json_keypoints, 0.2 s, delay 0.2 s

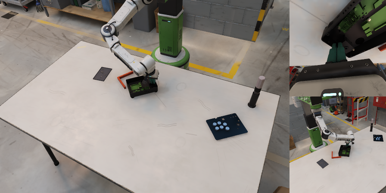R 669 216 824, -29 -6 -96, 21 -98 0, 6. Base. Camera 1657 813 1897, -57 -39 -73, -49 87 -9
{"arm": {"points": [703.6, 222.7, 938.7, 666.3, 228.6, 824.1, 671.7, 203.2, 824.0]}, "base": [0.0, 0.0, 0.000]}

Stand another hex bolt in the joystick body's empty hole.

{"arm": {"points": [703.7, 222.6, 935.6, 666.7, 227.3, 821.0, 671.5, 204.3, 820.9]}, "base": [0.0, -0.1, 0.000]}
